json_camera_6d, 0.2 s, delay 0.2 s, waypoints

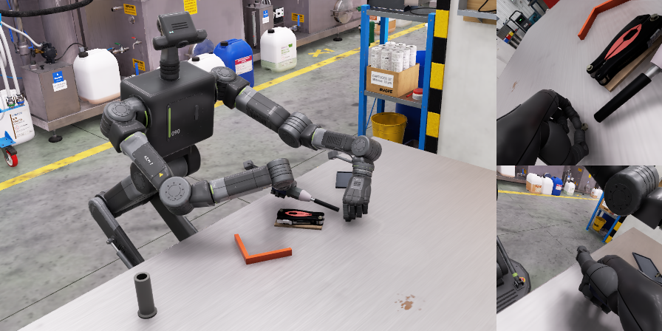R 80 111 1967, -16 77 61, 33 -54 77, 0, tips 55 100 78, 21 41 78, 5 39 78, -11 38 77, -29 51 80. L 313 166 1861, 5 90 43, 41 -41 81, 0, tips 18 -38 106, 19 -53 108, 7 -44 65, -10 -42 58, -21 -41 53. Base. Camera 973, -5 -90 -44
{"right": {"position": [0.080, 0.111, 1.967], "rotation": [-0.929, -0.330, 0.167, 0.331, -0.542, 0.773], "gripper": 0.000, "thumb": [0.055, 0.100, 0.078], "index": [0.021, 0.041, 0.078], "middle": [0.005, 0.039, 0.078], "ring": [-0.011, 0.038, 0.077], "little": [-0.029, 0.051, 0.080]}, "left": {"position": [0.313, 0.166, 1.861], "rotation": [-0.909, -0.134, 0.394, 0.413, -0.413, 0.812], "gripper": 0.000, "thumb": [0.018, -0.038, 0.106], "index": [0.019, -0.053, 0.108], "middle": [0.007, -0.044, 0.065], "ring": [-0.010, -0.042, 0.058], "little": [-0.021, -0.041, 0.053]}, "base": [0.000, 0.000, 0.000]}

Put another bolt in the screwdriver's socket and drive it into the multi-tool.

{"right": {"position": [0.080, 0.095, 1.963], "rotation": [-0.929, -0.329, 0.169, 0.331, -0.539, 0.775], "gripper": 0.000, "thumb": [0.055, 0.100, 0.078], "index": [0.021, 0.042, 0.076], "middle": [0.005, 0.042, 0.075], "ring": [-0.011, 0.038, 0.073], "little": [-0.029, 0.050, 0.079]}, "left": {"position": [0.310, 0.156, 1.859], "rotation": [-0.914, -0.133, 0.383, 0.402, -0.417, 0.815], "gripper": 0.000, "thumb": [0.018, -0.043, 0.104], "index": [0.020, -0.047, 0.105], "middle": [0.007, -0.045, 0.064], "ring": [-0.011, -0.042, 0.057], "little": [-0.021, -0.041, 0.052]}, "base": [0.000, 0.000, 0.000]}
